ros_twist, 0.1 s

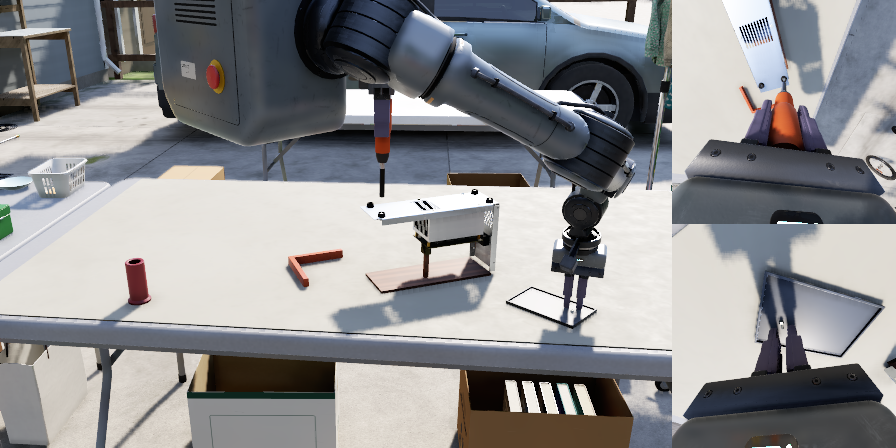R 550 -253 23, 10 7 -99, -53 85 0, 12. L 312 54 352, 0 0 -100, -70 -71 0, 35. Base. Camera -522 -924 642, 55 75 -36, 80 -60 -2

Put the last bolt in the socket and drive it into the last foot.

right_twist: {linear: {x: -0.005, y: 0.007, z: -0.025}, angular: {x: 0.00, y: 0.00, z: 0.00}}
right_gripper: {position: 0.012}
left_twist: {linear: {x: 0.000, y: 0.000, z: 0.000}, angular: {x: 0.00, y: 0.00, z: 0.00}}
left_gripper: {position: 0.025}
cmd_vel: {linear: {x: 0.000, y: 0.000}, angular: {z: 0.00}}
